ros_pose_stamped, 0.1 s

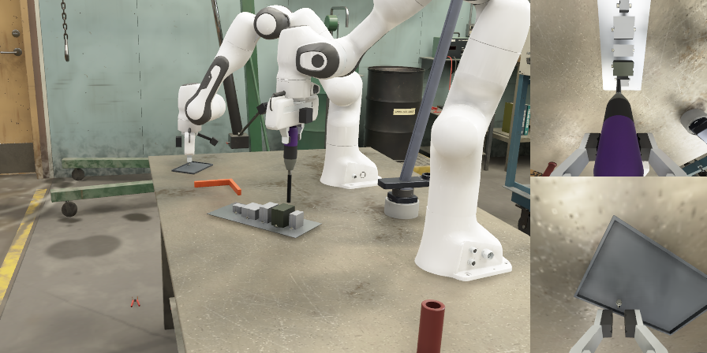R 560 -669 793, 3 -2 -100, 12 99 -2, 12. L 367 62 1022, 1 0 -100, -75 -66 0, 37. Camera 793 1525 1346, -23 -93 -27, -97 23 1
right_pose: {position: {x: 0.5601, y: -0.6691, z: 0.7933}, orientation: {x: 0.060, y: 0.998, z: -0.008, w: 0.013}}
right_gripper: {position: 0.0120}
left_pose: {position: {x: 0.3670, y: 0.0622, z: 1.0219}, orientation: {x: -0.911, y: 0.413, z: -0.004, w: 0.000}}
left_gripper: {position: 0.0368}

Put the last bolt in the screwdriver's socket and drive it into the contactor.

right_pose: {position: {x: 0.5542, y: -0.6685, z: 0.7857}, orientation: {x: 0.054, y: 0.998, z: -0.008, w: 0.013}}
left_pose: {position: {x: 0.3711, y: 0.0209, z: 1.0399}, orientation: {x: -0.911, y: 0.413, z: -0.005, w: 0.000}}
left_gripper: {position: 0.0000}
